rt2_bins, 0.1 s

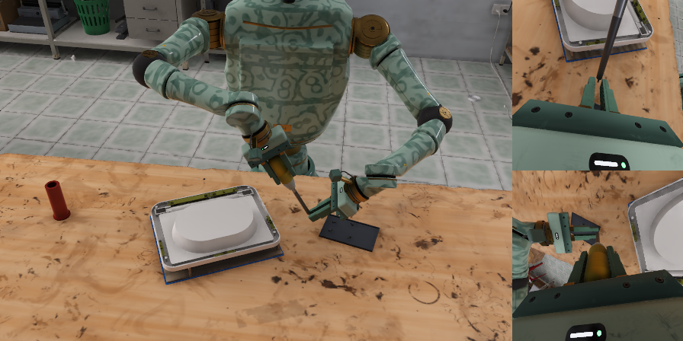R 515 30 203, 0 50 -87, 26 -84 -48, 33. L 512 114 78, -1 -73 -68, -100 1 0, 11. Base. Camera 1470 75 937, -79 -10 -60, -12 99 0

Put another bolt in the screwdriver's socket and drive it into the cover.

0 128 128 128 128 128 128 255 128 128 128 128 128 128 216 128 128 128
